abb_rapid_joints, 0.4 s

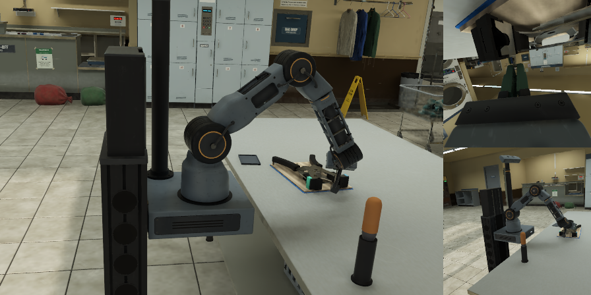R joints -5 44 104 95 54 37, 565 198 81, 29 84 -46, -94 33 0, 4. Torso joints 430. Base. Camera -151 -1150 567, 20 93 -29, 98 -20 5
MoveAbsJ [-5.0,44.0,103.9,94.8,54.2,36.9], vmax, fine, tool0;
g_MoveTo 4.5;
Set_torso [430.0];
Set_base [0.0,0.0,0.0];

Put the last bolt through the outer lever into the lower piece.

MoveAbsJ [-5.1,44.6,103.6,95.1,54.2,36.5], vmax, fine, tool0;
g_MoveTo 0.0;
